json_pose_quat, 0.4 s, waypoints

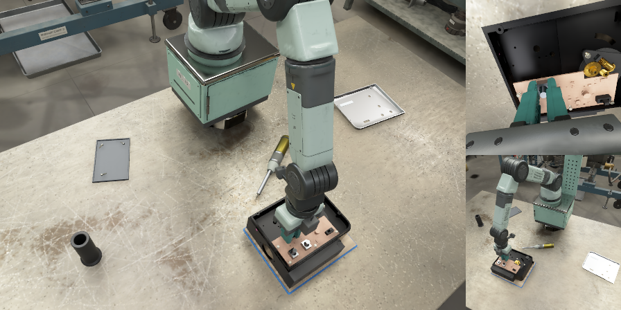R 493 -135 82, 7 0 -100, 3 100 0, 15. Camera 662 -489 829, -46 40 -80, 57 82 8
{"arm": {"position": [0.493, -0.135, 0.082], "rotation": [0.033, 0.016, 0.999, -0.001], "gripper": 0.015}}

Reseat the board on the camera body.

{"arm": {"position": [0.493, -0.134, 0.082], "rotation": [0.027, 0.016, 0.999, 0.001], "gripper": 0.000}}
